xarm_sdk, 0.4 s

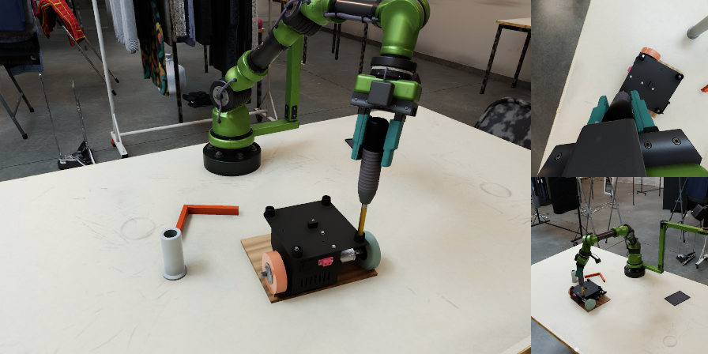R 554 9 267, 20 -29 -94, -86 -52 -2, 38. Camera 999 -427 557, -77 42 -49, 47 88 2
arm.set_servo_cartesian([553.8, 9.3, 266.8, -178.9, -20.6, -59.3])
arm.set_gripper_position(346)

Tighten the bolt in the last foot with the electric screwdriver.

arm.set_servo_cartesian([553.9, 9.4, 262.2, -179.1, -20.5, -59.2])
arm.set_gripper_position(257)
